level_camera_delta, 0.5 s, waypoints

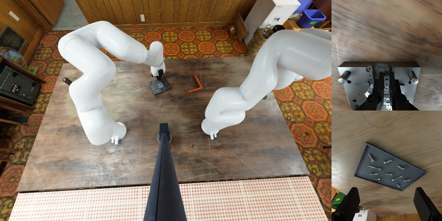R 687 708 459, 8 95 29, -96 0 28, 88. L -55 726 568, -1 100 -1, 91 1 42, 9. Camera 782, 0 93 36, 100 0 0

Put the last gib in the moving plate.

R500500500 L504508498500500499491
